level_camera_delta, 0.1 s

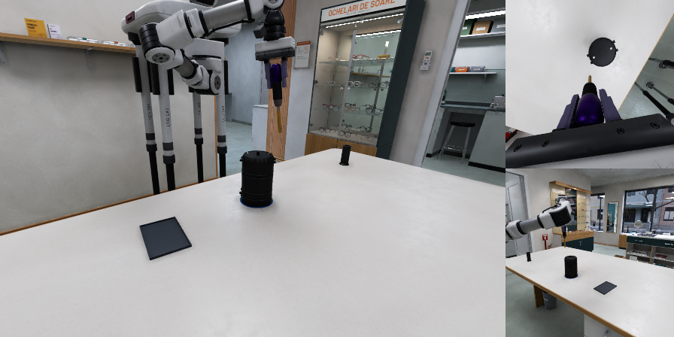R 75 -2 775, 12 99 -3, -94 12 32, 35. Base. Camera 377, 1 34 94, 100 -3 0

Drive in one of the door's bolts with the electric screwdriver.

R448511484500500499465
